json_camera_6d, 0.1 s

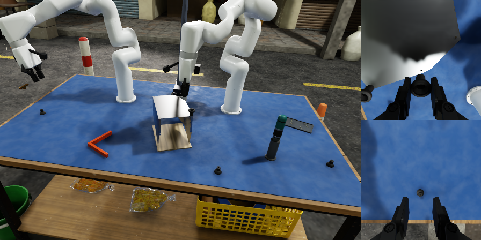R -723 -225 1206, 25 84 48, -15 52 -84, 35. L 23 -144 1093, -8 84 53, 15 -52 84, 29. Camera 705, 4 -85 -53
{"right": {"position": [-0.723, -0.225, 1.206], "rotation": [0.957, -0.135, -0.257, -0.152, 0.521, -0.840], "gripper": 0.035}, "left": {"position": [0.023, -0.144, 1.093], "rotation": [-0.985, -0.145, 0.088, 0.151, -0.519, 0.841], "gripper": 0.029}}

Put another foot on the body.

{"right": {"position": [-0.742, -0.187, 1.233], "rotation": [0.980, -0.029, -0.195, -0.152, 0.519, -0.841], "gripper": 0.036}, "left": {"position": [0.023, -0.135, 1.100], "rotation": [-0.988, -0.108, 0.111, 0.152, -0.521, 0.840], "gripper": 0.000}}
